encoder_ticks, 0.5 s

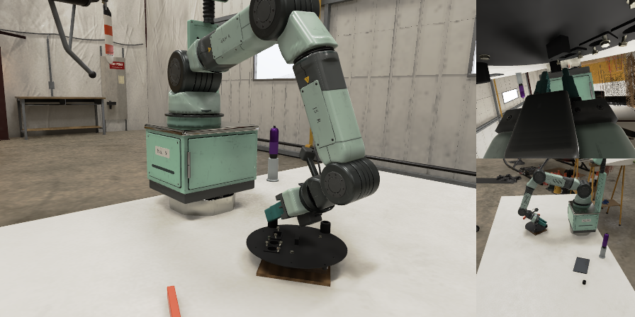R joints 7 69 5 90 2 79 6, 320 -28 831, -84 14 -53, -17 -99 0, 27. Camera 806 -572 1091, -74 65 -19, 66 75 2
2128,2831,2106,3070,2066,2948,2120,27

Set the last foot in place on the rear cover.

2027,2784,2137,3026,2051,2954,2154,33
